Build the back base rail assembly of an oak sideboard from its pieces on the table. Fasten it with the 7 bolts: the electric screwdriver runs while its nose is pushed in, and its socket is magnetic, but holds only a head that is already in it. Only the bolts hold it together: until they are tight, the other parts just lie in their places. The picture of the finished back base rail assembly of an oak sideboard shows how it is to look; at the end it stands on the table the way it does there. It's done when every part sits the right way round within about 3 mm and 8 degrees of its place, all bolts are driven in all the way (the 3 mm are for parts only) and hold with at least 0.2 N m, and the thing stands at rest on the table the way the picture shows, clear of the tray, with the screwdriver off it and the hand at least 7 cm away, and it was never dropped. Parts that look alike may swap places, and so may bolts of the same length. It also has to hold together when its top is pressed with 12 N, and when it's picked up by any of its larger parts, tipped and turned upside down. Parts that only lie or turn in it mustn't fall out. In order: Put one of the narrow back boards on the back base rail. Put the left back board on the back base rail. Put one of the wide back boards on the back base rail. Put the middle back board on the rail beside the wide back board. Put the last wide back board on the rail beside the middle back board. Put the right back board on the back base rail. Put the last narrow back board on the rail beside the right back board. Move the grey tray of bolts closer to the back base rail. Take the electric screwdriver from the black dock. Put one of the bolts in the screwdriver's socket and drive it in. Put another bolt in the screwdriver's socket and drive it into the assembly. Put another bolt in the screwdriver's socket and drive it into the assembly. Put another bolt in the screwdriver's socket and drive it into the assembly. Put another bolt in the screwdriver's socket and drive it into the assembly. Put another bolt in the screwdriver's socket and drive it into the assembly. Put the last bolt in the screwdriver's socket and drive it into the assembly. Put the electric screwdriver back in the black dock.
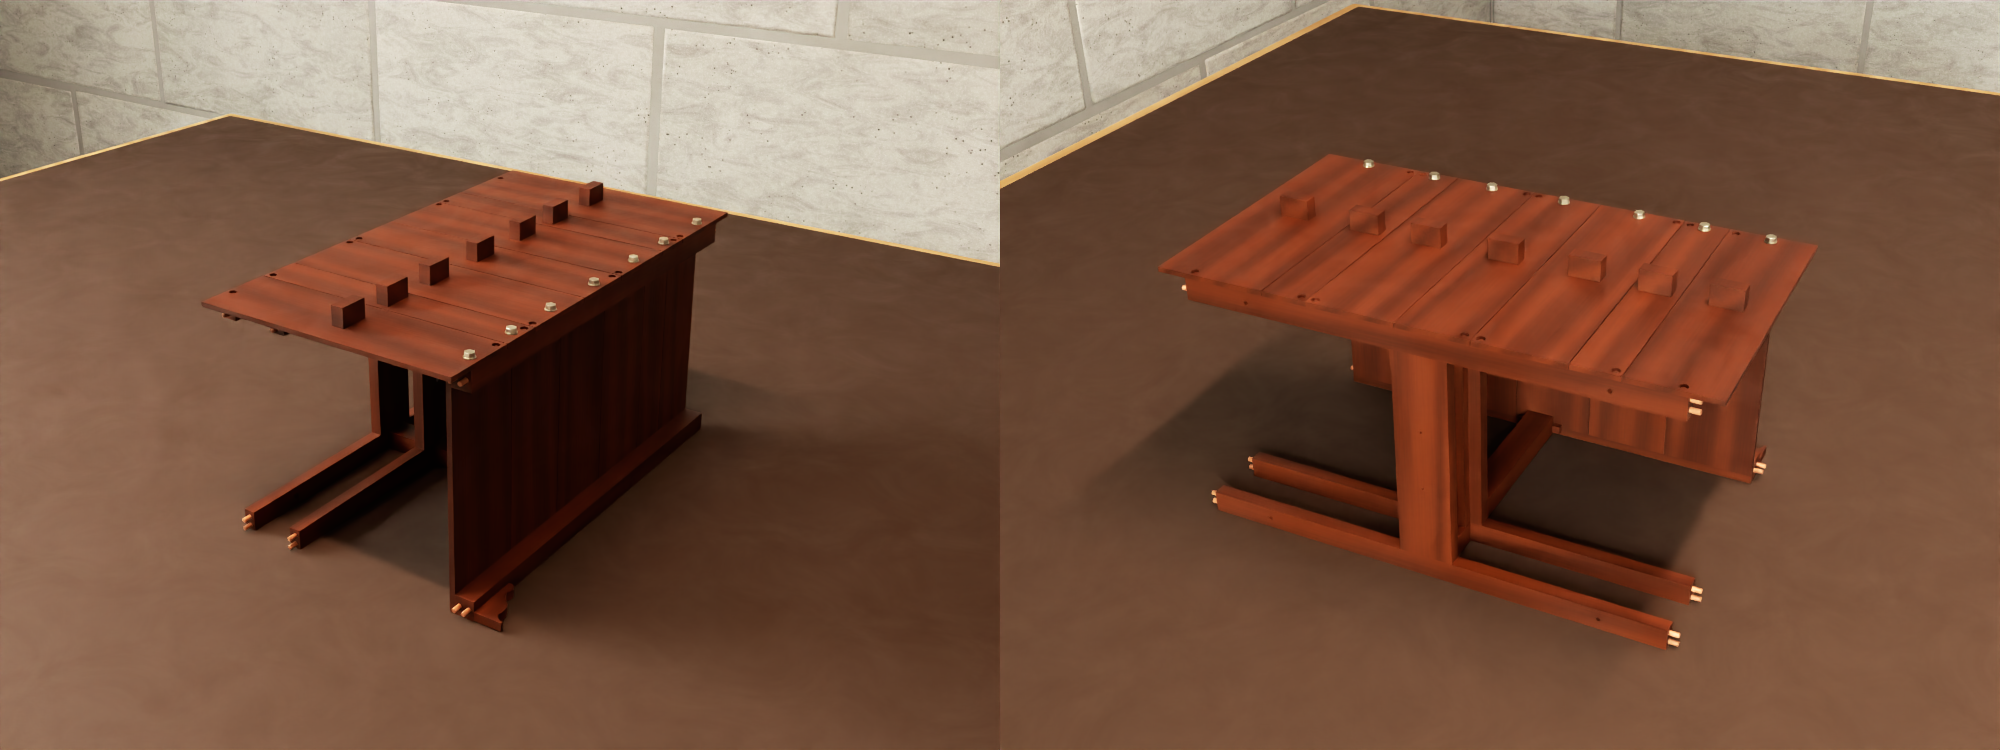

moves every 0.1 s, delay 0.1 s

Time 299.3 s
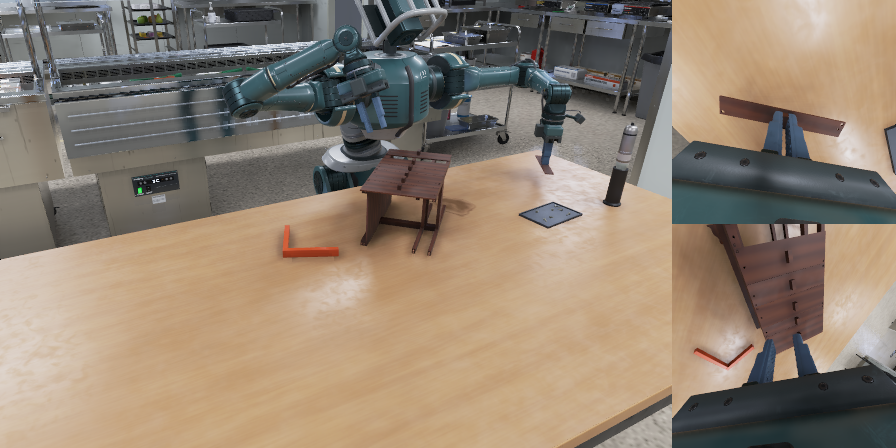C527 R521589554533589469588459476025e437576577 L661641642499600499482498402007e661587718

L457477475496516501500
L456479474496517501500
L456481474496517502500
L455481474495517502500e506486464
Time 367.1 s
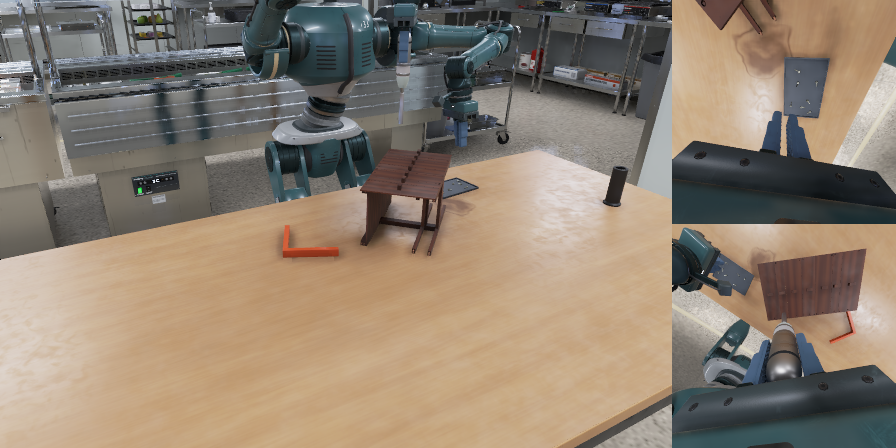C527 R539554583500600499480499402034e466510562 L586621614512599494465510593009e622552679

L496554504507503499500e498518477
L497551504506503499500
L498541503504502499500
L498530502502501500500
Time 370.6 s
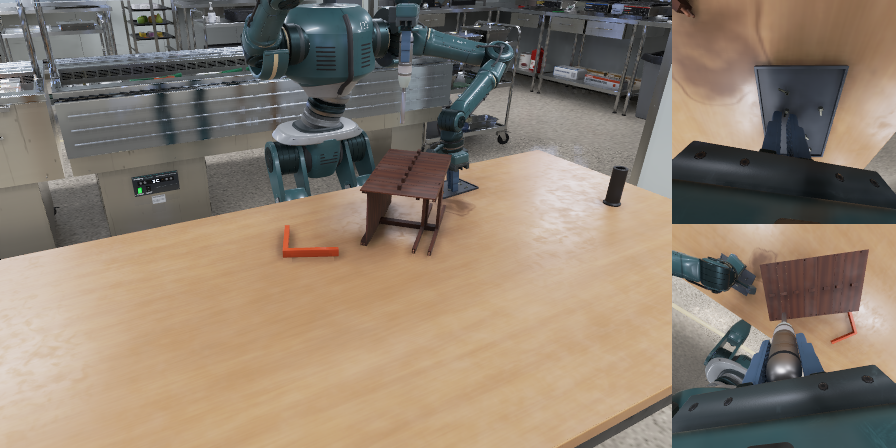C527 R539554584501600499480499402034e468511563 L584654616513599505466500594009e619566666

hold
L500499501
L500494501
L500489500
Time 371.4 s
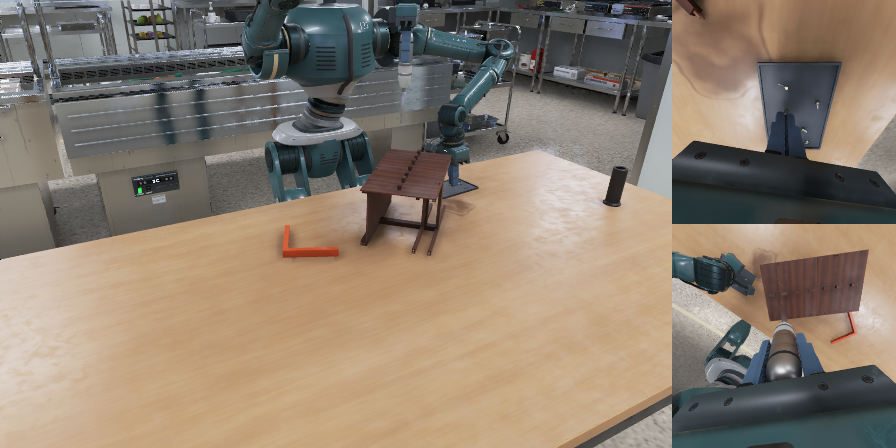C527 R539554583501600499480499402034e468511563 L584650616513599505466500594002e620564667

hold
hold
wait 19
L499497500500500501500
L498489500500501505500
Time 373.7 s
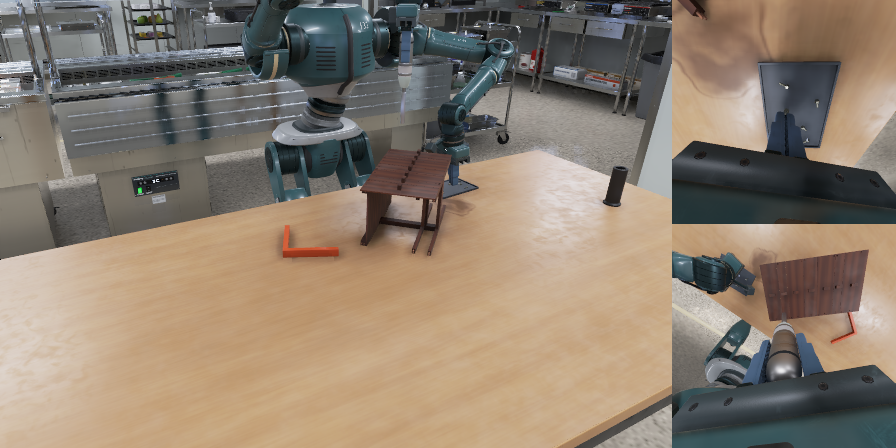C527 R539554583500600499480499402034e468511563 L584649616513599505466500594002e620564667

L497478500500502509500
L496467500500504514500e504482520
L494458498500505519500
L491452496500506523500
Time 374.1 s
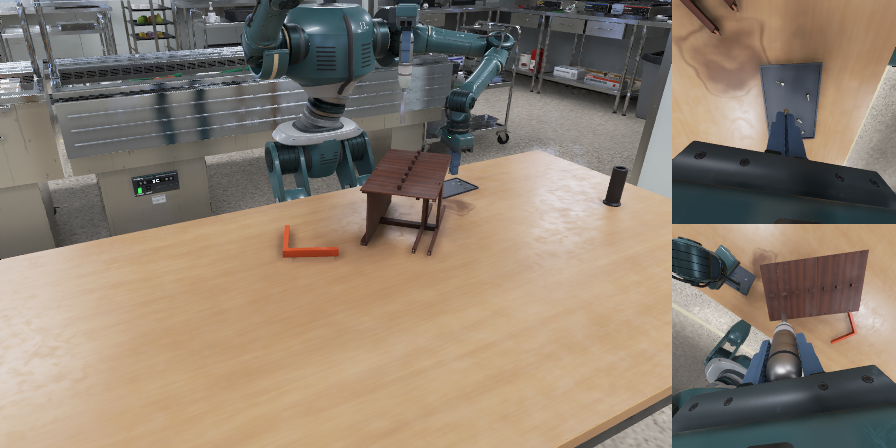C527 R539554583500600499480499402034e468511563 L583638616498600505470495595002e621559673

L488450494499506526500
L484450490498507528500
L479451484498507530500
L473458477497507531500
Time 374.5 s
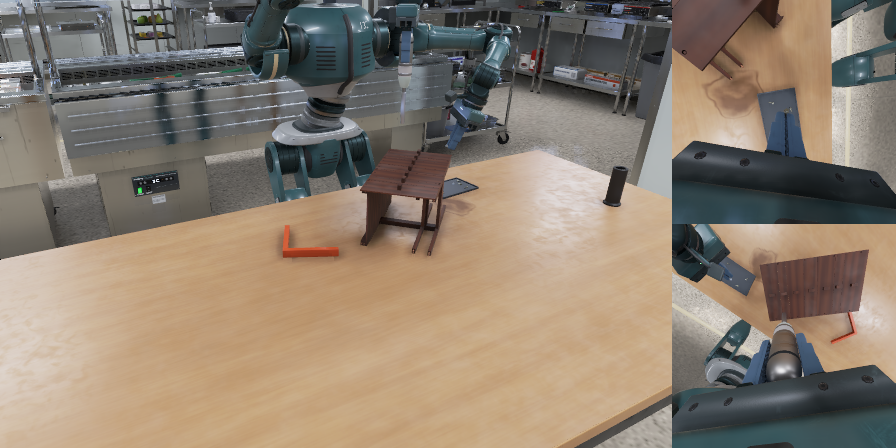C527 R539554584500600499480499402034e468511563 L577617613461592504483488598002e622554681

L468468472496507531500e499504477
L464480467495506529500
R500499500501500500500 L461489464495504527500
L460495464495503525500
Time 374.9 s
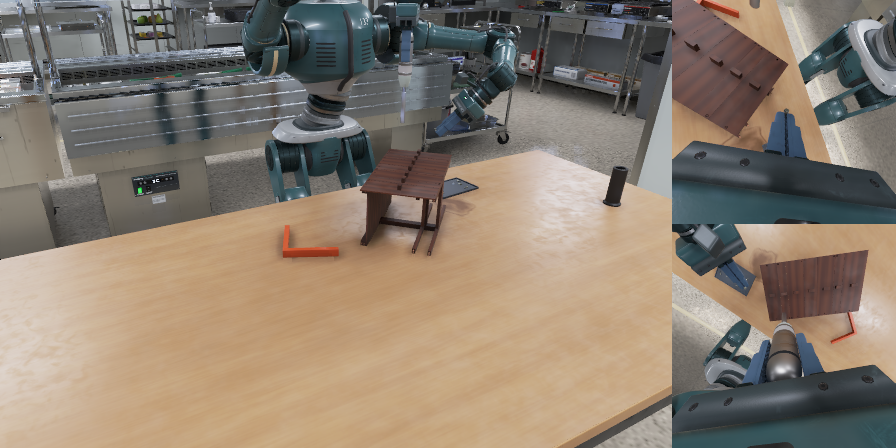C527 R539554584501600499480499402034e468509563 L564605600427568505497490599002e621556672

L461496465495503523500
L462496469495502520500e489522467
L464495475496501517500
L473495485497500510500
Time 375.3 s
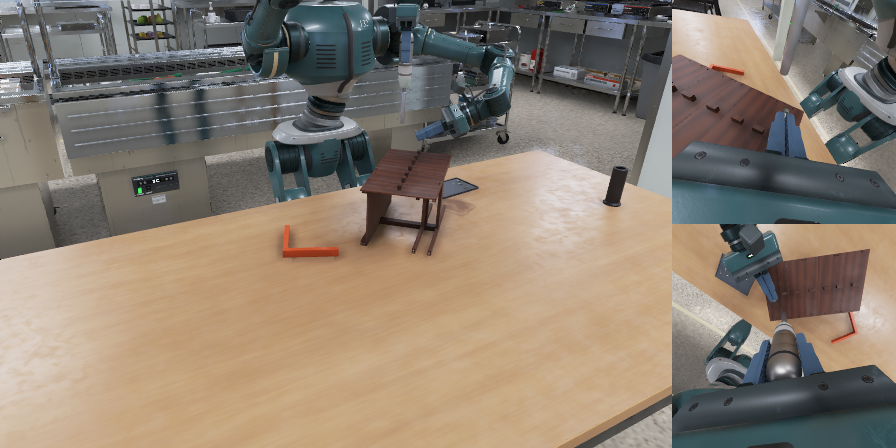C527 R539554583500600500480500402034e468510563 L548603586409541504503497600002e617566657

R500498501 L482495494
L491498499499500501500
hold
hold
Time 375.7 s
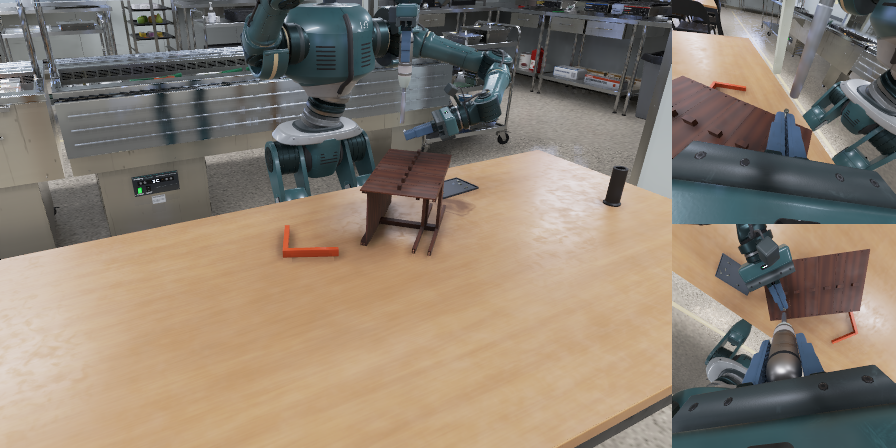C527 R539554584500600500480500402034e468511563 L541602584407535504504500600002e615569652

L500500500
hold
hold
hold
R500499500
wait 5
R501501499
R504507497
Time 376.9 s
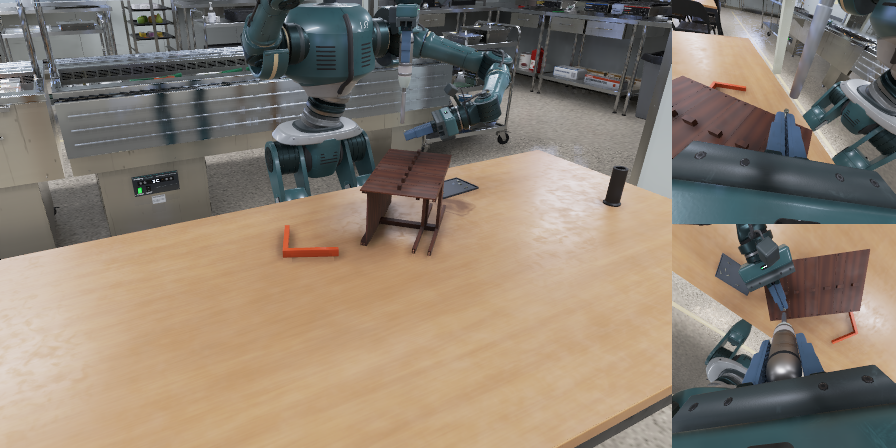C527 R539554583500600500480500402034e468511563 L541602584407535504504500600002e615569652

R506510496
R504509498
R501505500
R500503500
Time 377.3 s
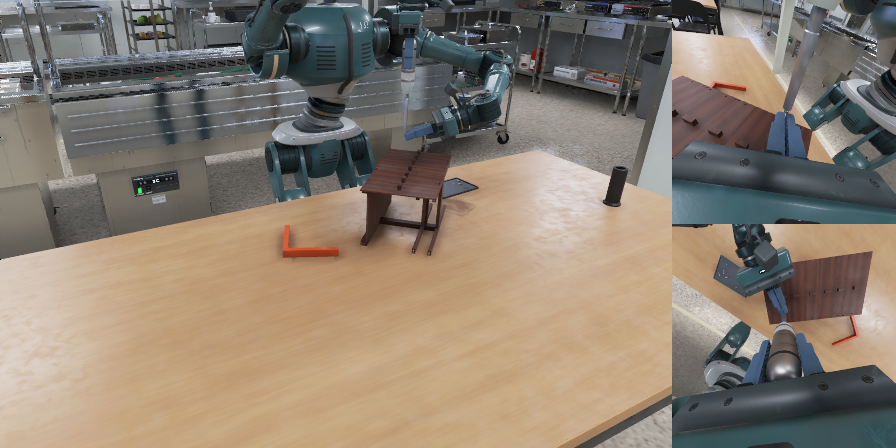C527 R541558582500600500480500402034e469512562 L541602584407535504504500600002e615569652

R500501500
hold
hold
L500499500
hold
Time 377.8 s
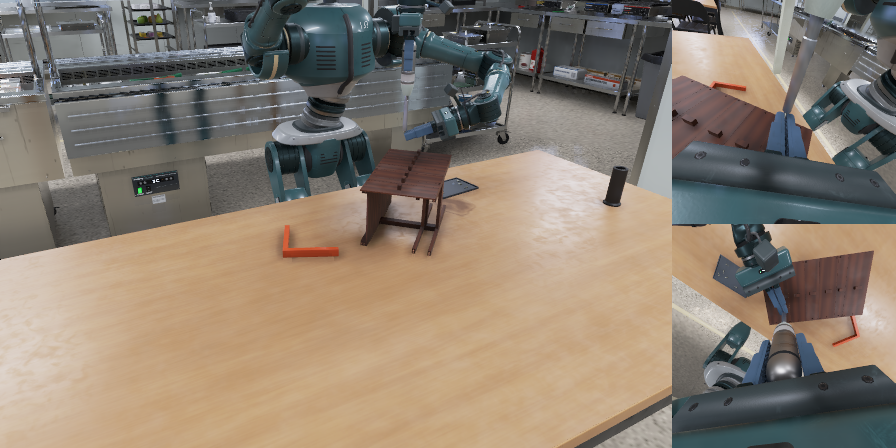C527 R541559582500600500480500402034e469513562 L541602584407536504504500600002e615569652

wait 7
R500501500
hold
R500502500
hold
hold
L500498500500500501500
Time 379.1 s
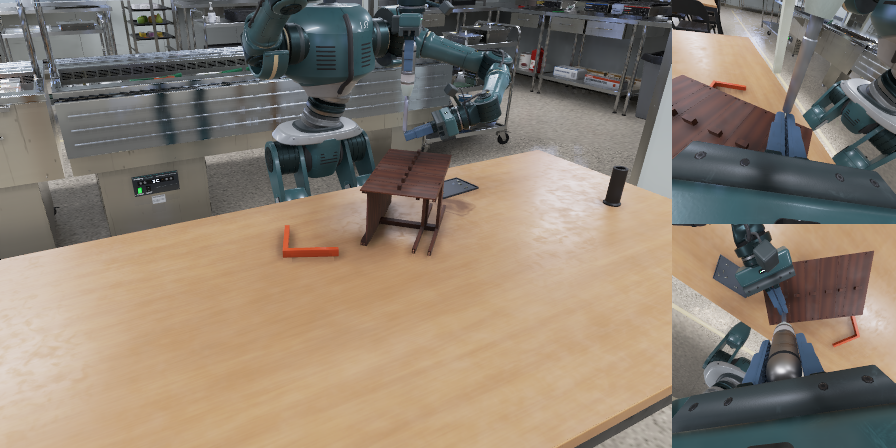C527 R541559582500600500480500402034e469513562 L541602584407536504504500600002e615569652

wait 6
R499500500499495500500
R499500500499489500500
R499500500500481500500
R500500500500475501500
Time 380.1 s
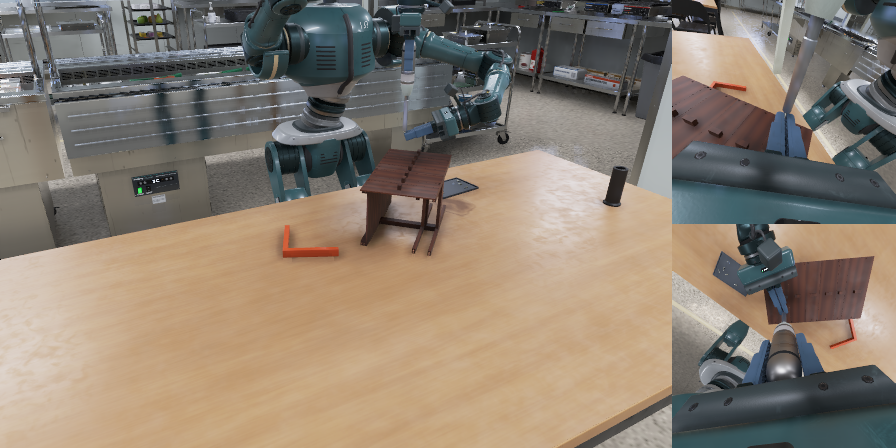C527 R541559582501600499487499401034e469513562 L541601583406535504504500600002e615569652

R500500500500471501500
R500500500500469501500
R499499500500468500500
R499499500500469500500
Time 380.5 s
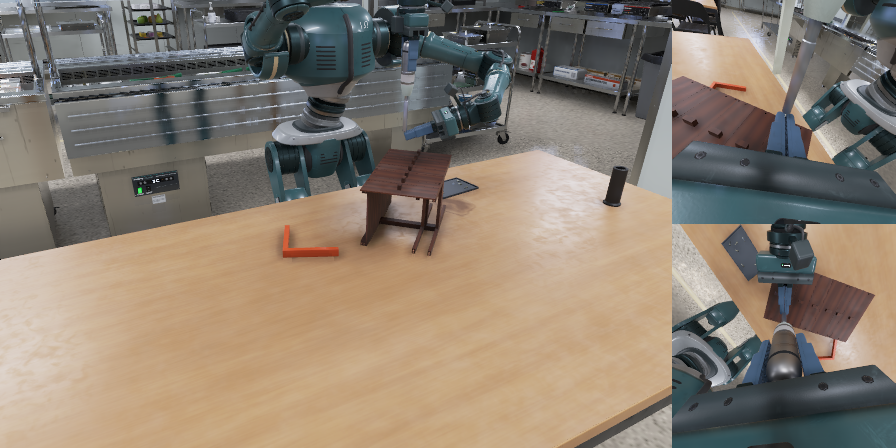C527 R541559582501600500528500404034e470517560 L541601583406535504504500600001e615569652

R500499500499469500500
R500499500499468501500e503504498
R500499500500469501500
R499500500500471500500
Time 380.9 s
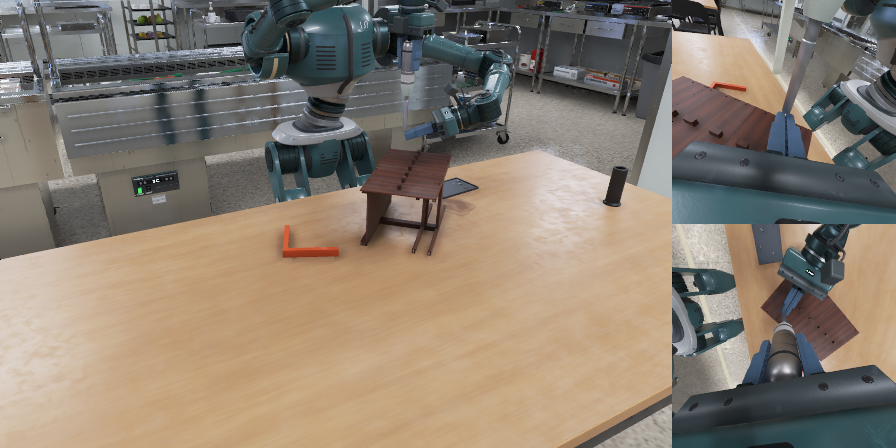C527 R541559583501600500567499426034e471519559 L541601583406535503504500600001e615569652

R499500500499477500500
R500499500499484500500
R500499500500495501500
R500500500500504500500
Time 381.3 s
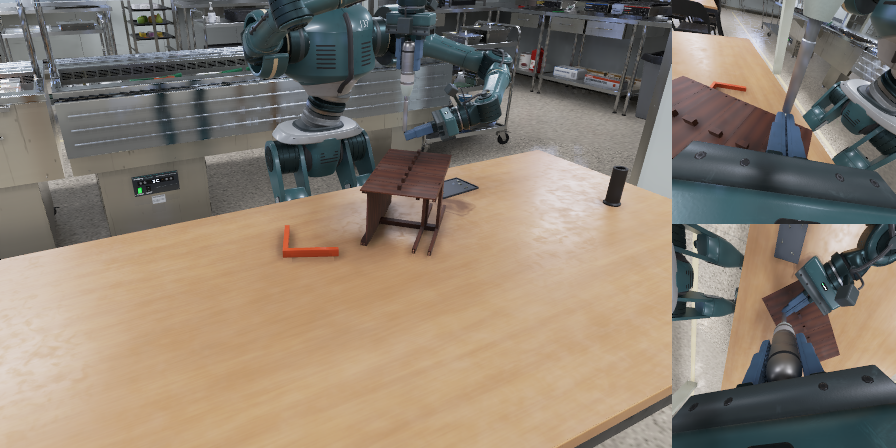C527 R541559583501600500588499453034e472521558 L541602583406535504504500600001e615569652

R500500500499506500500
hold
hold
hold
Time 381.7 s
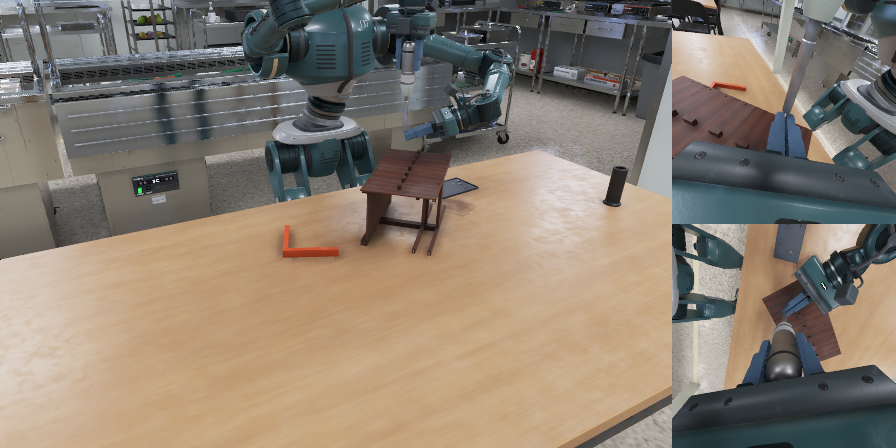C527 R541559583501600500586500449034e472521558 L541602583407535504504500600002e615569652

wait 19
L500500500500500500515
L500500500500500500508
hold
hold
hold
hold
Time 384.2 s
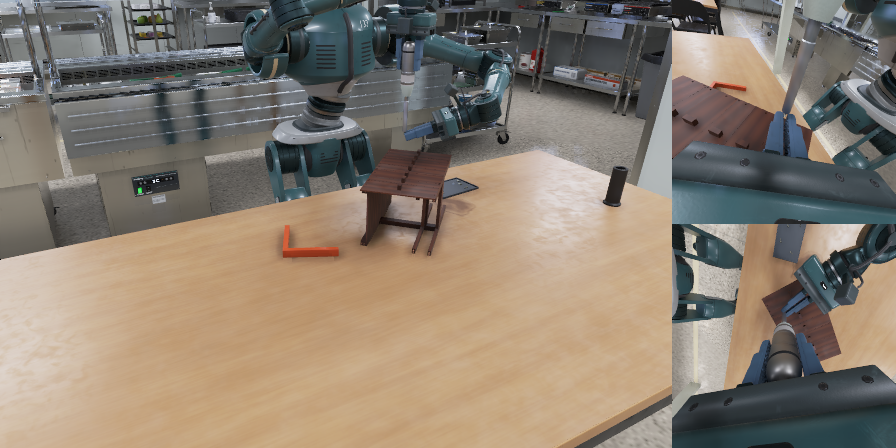C527 R541559582501600500586499449034e472521558 L541602583407535504504500600008e615569652

hold
hold
L503500500
L508500500
R497502504 L513501499500500499500
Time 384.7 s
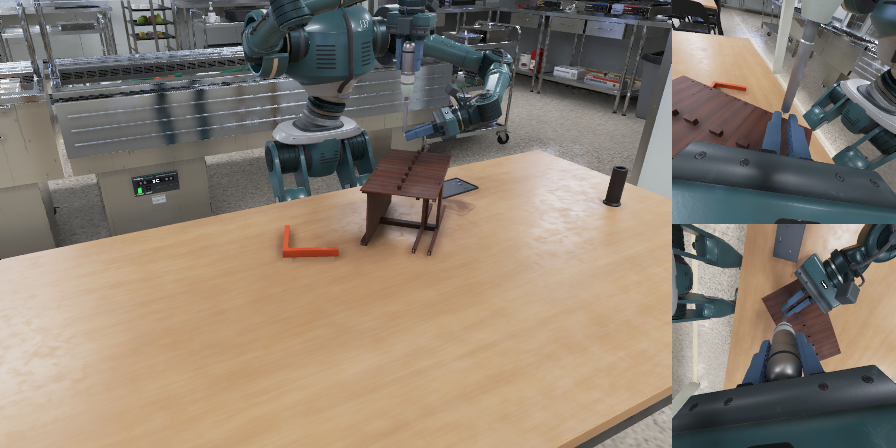C527 R541559582501600500586499449034e472521559 L542601583407535504504500600009e615569652

R492506510 L516503498500500497500
R485513517 L516506496500500493500
R480520523 L516512494500500486500
R482522521e491505495 L515516493499500482500
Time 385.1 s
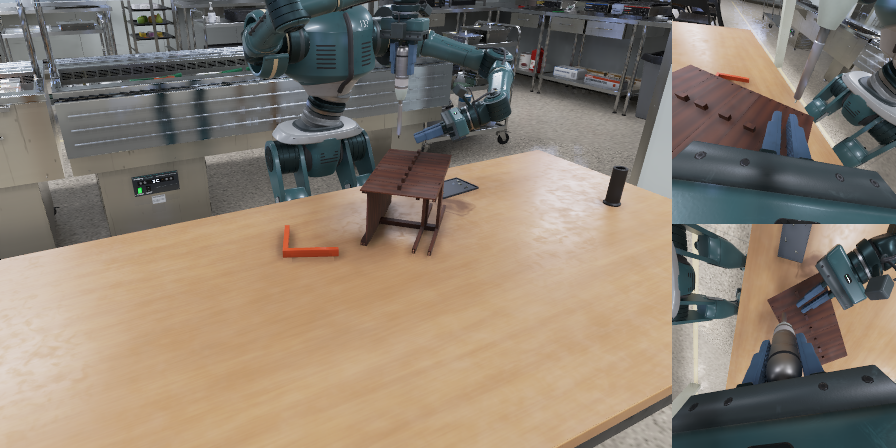C527 R537563588501600499586499449034e470522557 L549604582409542504504499600009e615568652

R488520513 L513519493499500481500
R495514507 L510520495500500484500
L506517497500501490500
L503512499
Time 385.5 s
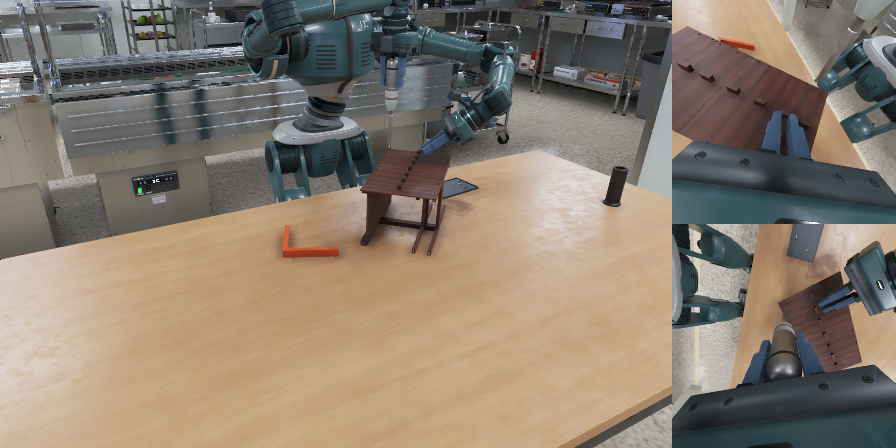C527 R533571593501600500586499449034e468525556 L554611580422563504504499600009e615563649

L501508500
R499499500 L500506500
L500504500
L500505500500499499500
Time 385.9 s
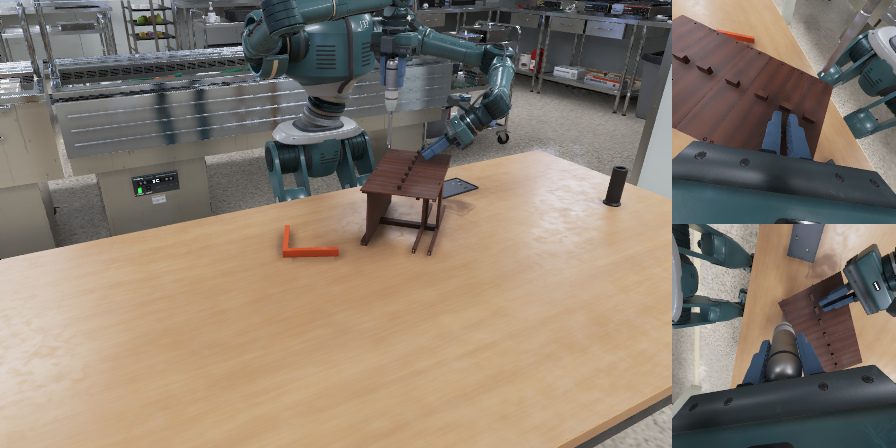C527 R533571593501600500586499449034e468525556 L554614579423564504504499600009e614564648

hold
L500505501
hold
hold
hold
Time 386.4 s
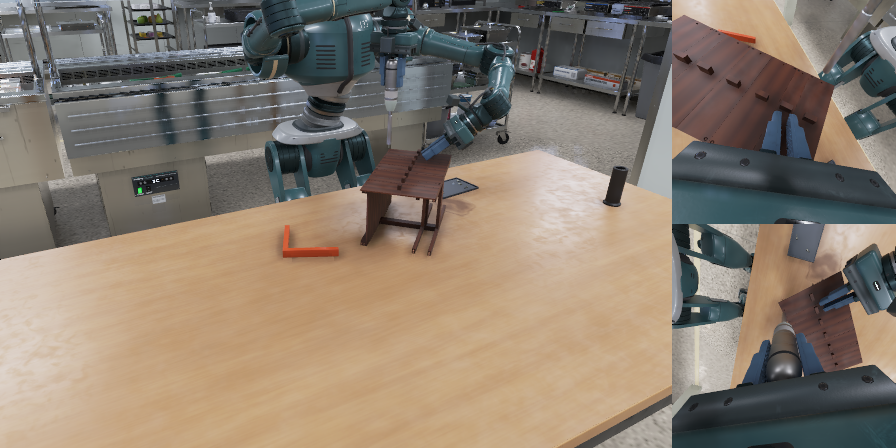C527 R533571593501600500586499449034e468525556 L554614579423564503504500600009e615564649

hold
hold
hold
hold
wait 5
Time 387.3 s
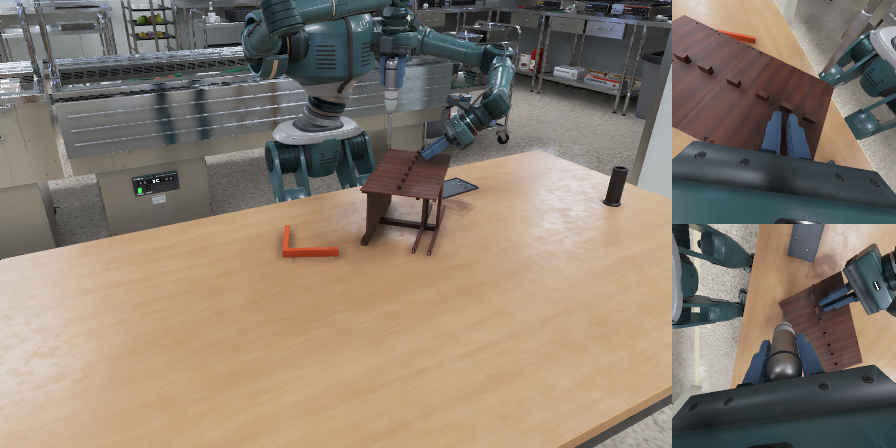C527 R533571593501600500586499449034e468525555 L554614579423564503504500600009e615564649

hold
hold
hold
hold
hold
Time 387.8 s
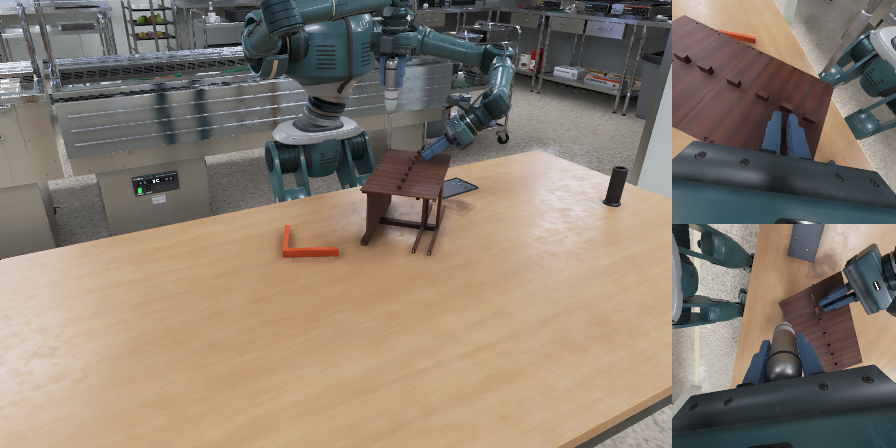C527 R533571593501600500586499449034e468525555 L554614579423564503504500600009e615564649

hold
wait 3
R502502501
R504506503
R503507503
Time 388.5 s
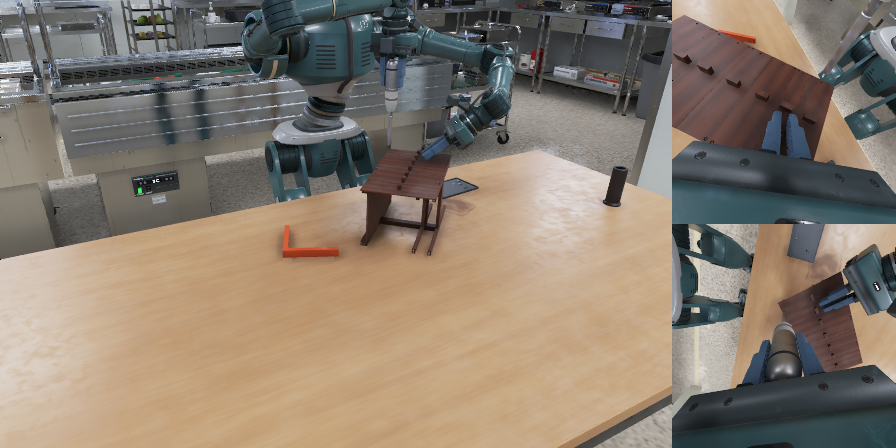C527 R533572593501600500586499449034e468525556 L554614579423564503504500600009e615564649

R502505502
R501503501
R500503500
hold
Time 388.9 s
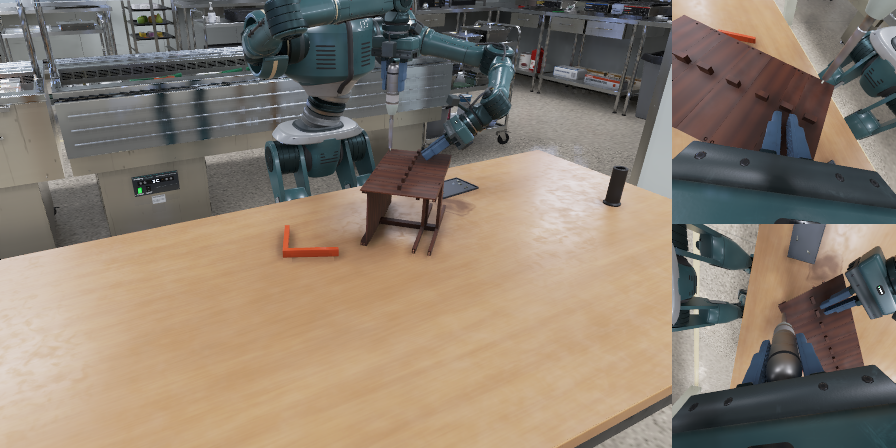C527 R534574594501600500586499449034e469526556 L554614579423564503504500600009e615564649

hold
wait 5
R500500500
R500502500
R500505500
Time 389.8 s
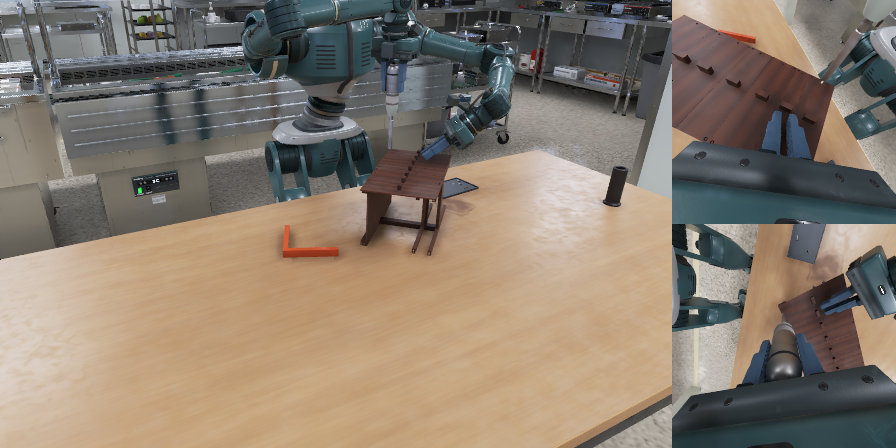C527 R533575594501600500586499449034e469526555 L554614579423564503504500600009e615564649

R501505499
R501505500
R500506500
hold
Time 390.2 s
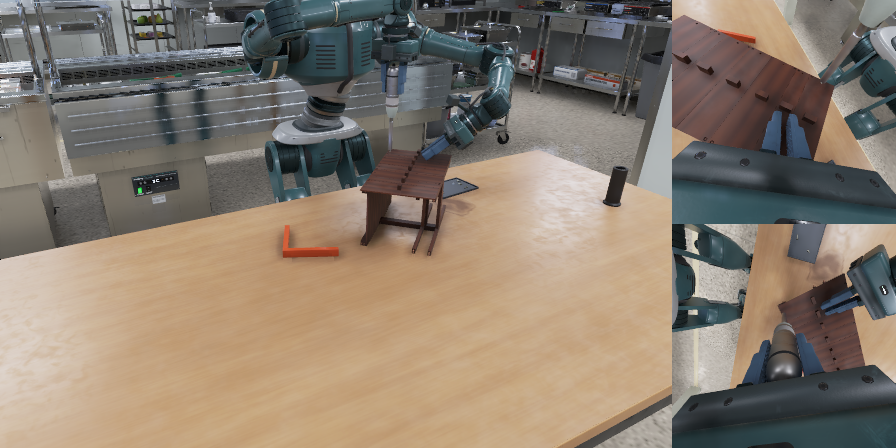C527 R534576594501600499586499449034e469527555 L554614579423564503503500600009e614564649

hold
hold
hold
hold
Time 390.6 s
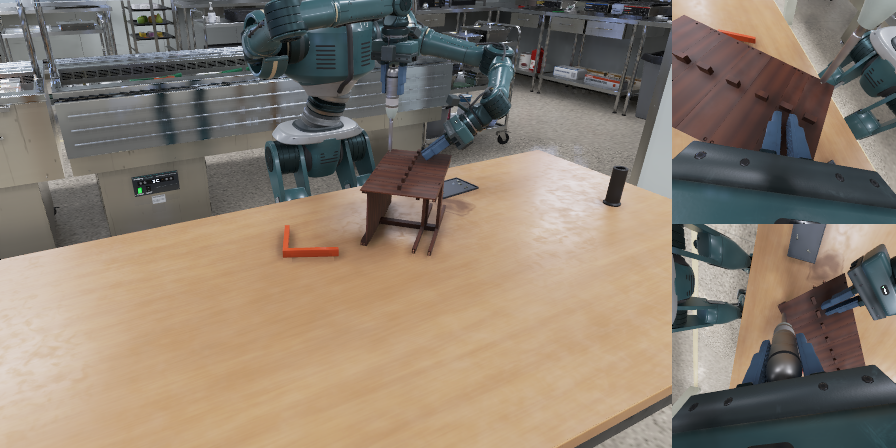C527 R533576594501600499586499449034e469527555 L554614579423564503504500600009e615564649

R501505500
hold
R500504499501500500500
R500504499
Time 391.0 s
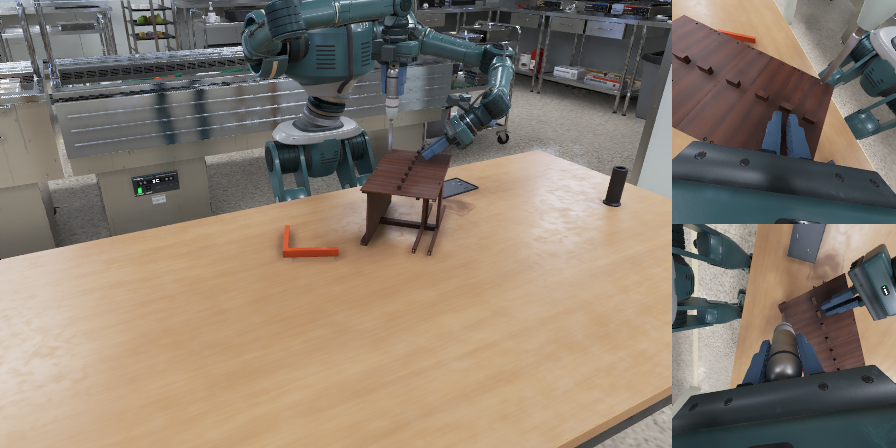C527 R534577594501600499586499449034e469527555 L554614579423564503504500600009e614564649

hold
hold
hold
R500505500
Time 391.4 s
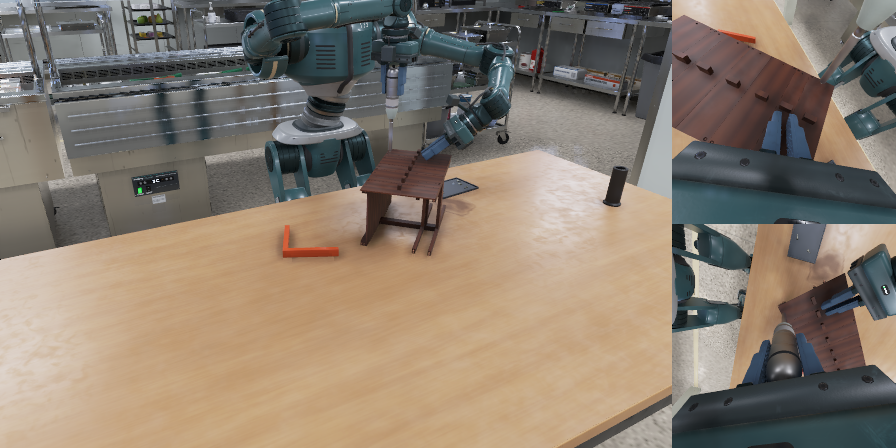C527 R534577594501600500586499449034e469528555 L554614579423564503504500600009e614564649

hold
hold
hold
hold
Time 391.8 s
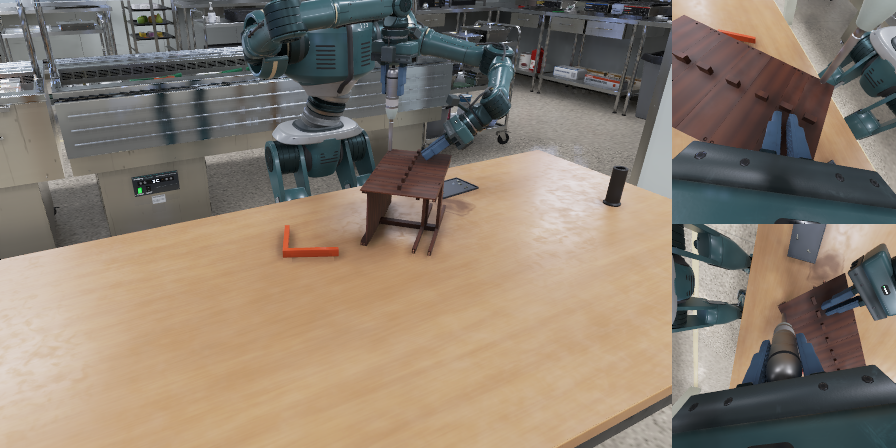C527 R533577594501600500586499449034e469528555 L554614579423564503504500600009e615564649

R501505500
hold
hold
hold
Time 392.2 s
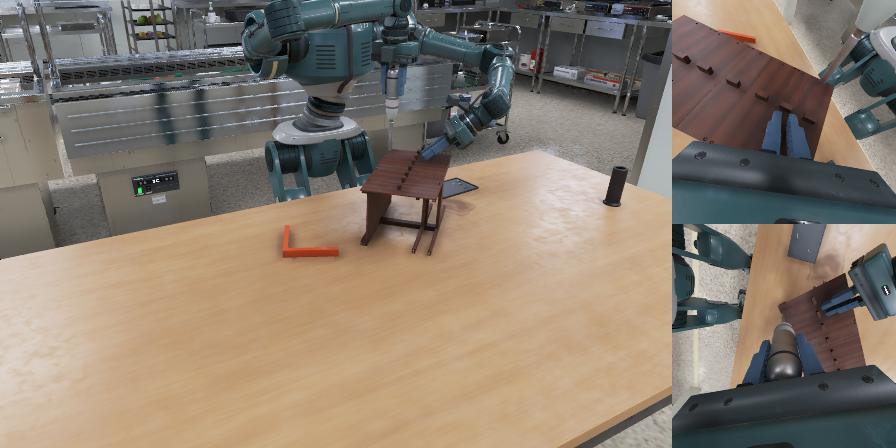C527 R534577594501600500586499449034e469528555 L554614579423564503504500600009e614564649

R500505500
hold
hold
hold
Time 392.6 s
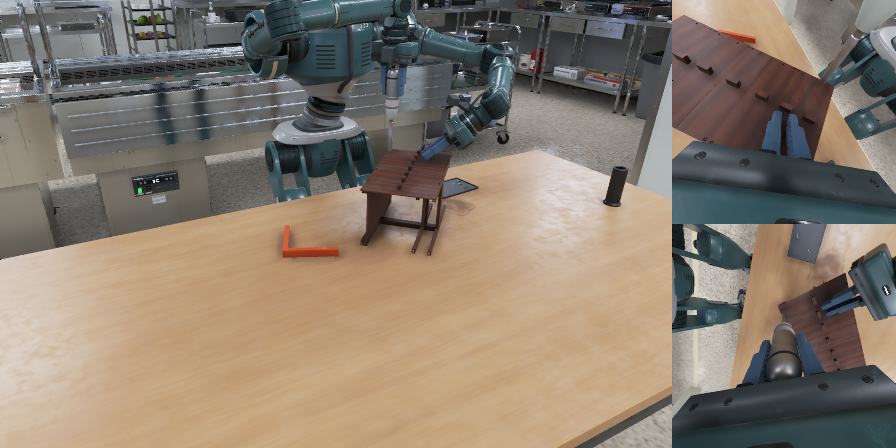C527 R534577594501600500586499449034e469528555 L554614579423564503504500600009e615564649

hold
hold
hold
R500505500
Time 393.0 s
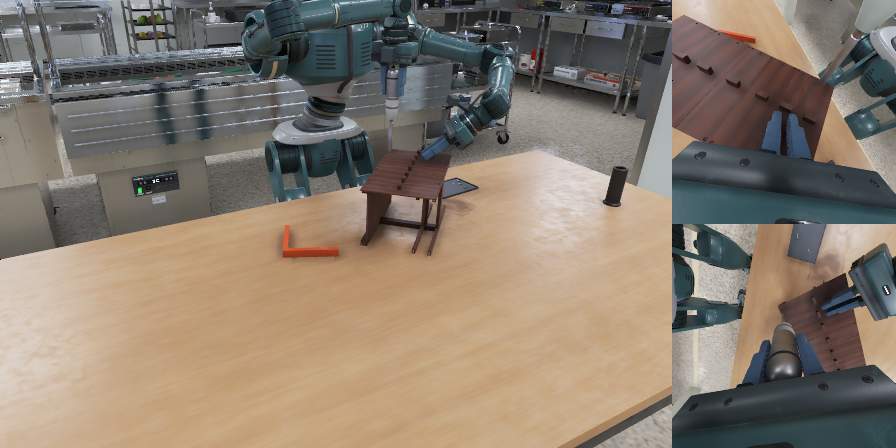C527 R534577594501600500586499449034e469528555 L554614579423564503504500600009e615564649

hold
hold
hold
R501505500
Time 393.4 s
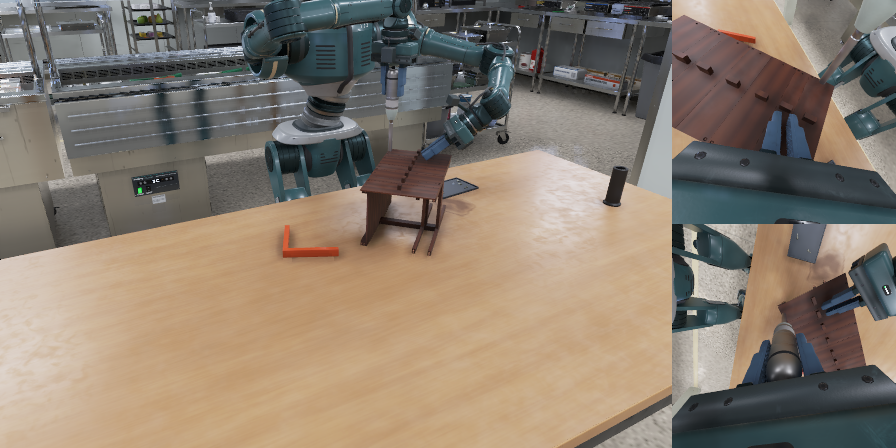C527 R533577594501600500586499449034e469528555 L554614579423564503504500600009e615564649

hold
hold
hold
R500505500
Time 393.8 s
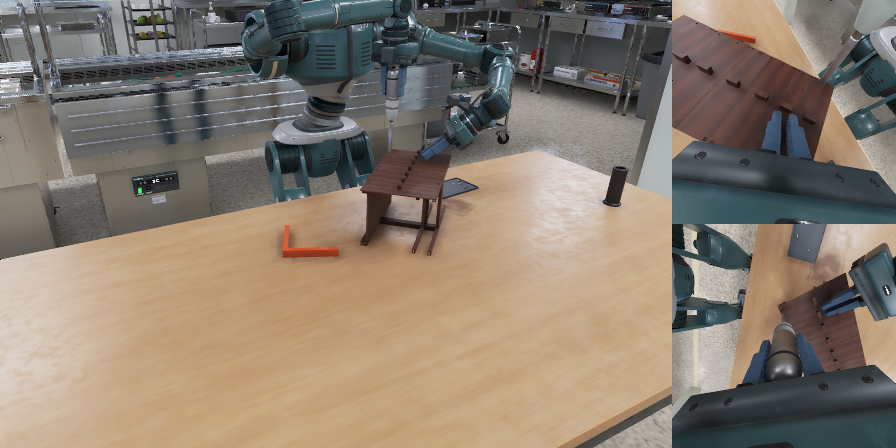C527 R534577594501600500586499449034e469528555 L554614579423564503504500600009e614564649

hold
hold
hold
hold
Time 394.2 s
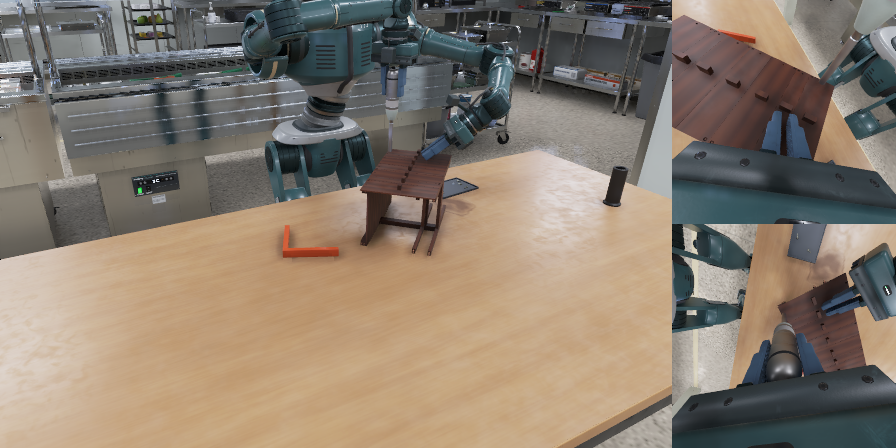C527 R534578594501600500586499449034e469528555 L554614579423564503504500600009e615564649

hold
hold
hold
hold
